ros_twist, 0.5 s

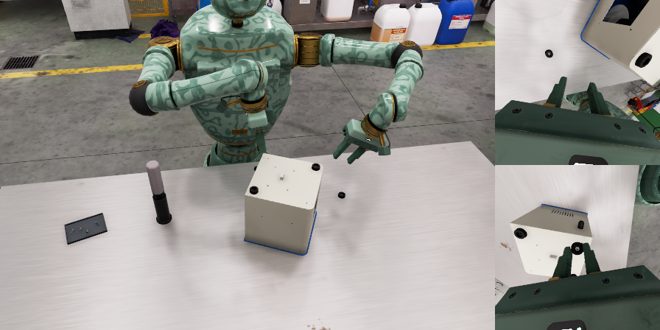R 488 41 1008, 5 16 -99, -100 -3 -6, 22. L 475 291 936, -16 -41 -90, -5 -91 42, 41. Base. Camera 1318 -65 1667, -75 6 -66, 8 100 0

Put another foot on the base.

right_twist: {linear: {x: -0.010, y: 0.019, z: -0.054}, angular: {x: -0.27, y: 0.09, z: 0.06}}
right_gripper: {position: 0.016}
left_twist: {linear: {x: -0.012, y: 0.044, z: -0.207}, angular: {x: 0.75, y: -0.21, z: 0.26}}
left_gripper: {position: 0.041}
cmd_vel: {linear: {x: 0.000, y: 0.000}, angular: {z: 0.000}}
